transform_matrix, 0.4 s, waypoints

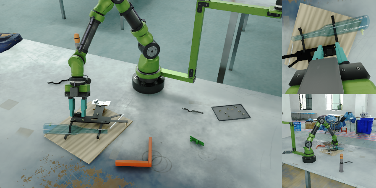R 403 -153 65, 46 19 -87, 32 -95 -3, 39. Camera 1054 430 787, -73 -33 -60, -41 91 0
matrix: 0.829 0.316 0.461 0.403 0.258 -0.948 0.186 -0.153 0.496 -0.035 -0.868 0.065; gripper: 0.039

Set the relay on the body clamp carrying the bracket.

matrix: 0.833 0.313 0.457 0.401 0.256 -0.949 0.184 -0.154 0.491 -0.036 -0.870 0.056; gripper: 0.033
